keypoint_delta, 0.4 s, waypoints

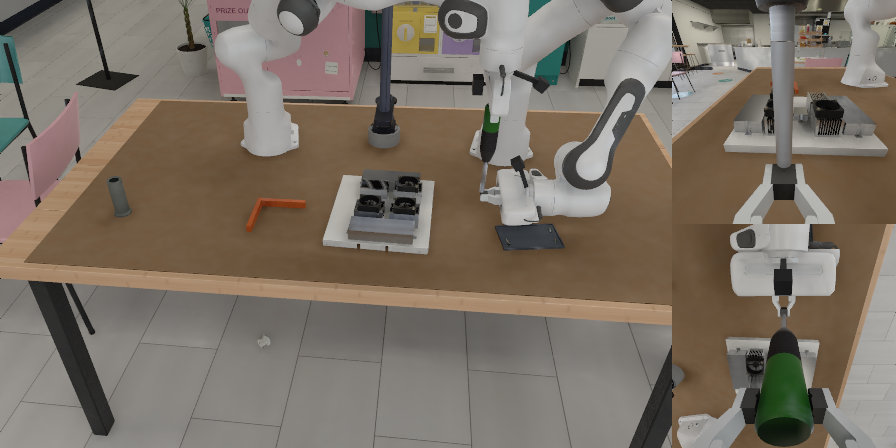R 335 612 1261, 1 100 0, -14 1 -99, 36. L 341 837 1262, -99 1 13, 13 0 99, 0. Camera 939, -2 59 81, 100 3 0

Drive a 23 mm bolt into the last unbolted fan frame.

R500501500495500463505500536 L501499500499500500499500500
